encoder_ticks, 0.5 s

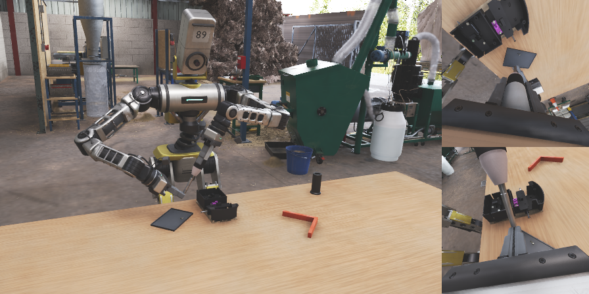R joints 38 53 -51 94 -69 63 -72, 430 -148 87, 0 80 -60, 100 0 -1, 2. L joints 78 18 -74 95 -93 76 -57, 431 -69 212, 0 -47 -88, 76 -58 31, 36. Torso joints 393. Base. Camera 1658 -474 643, -89 35 -28, 36 93 3
2476,2650,1470,3121,1259,2760,1226,2,2939,2249,1210,3126,989,2914,1403,36,393,0,0,2048

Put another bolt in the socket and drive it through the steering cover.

2475,2651,1470,3124,1259,2759,1228,17,2941,2251,1211,3131,989,2914,1406,26,393,0,0,2048
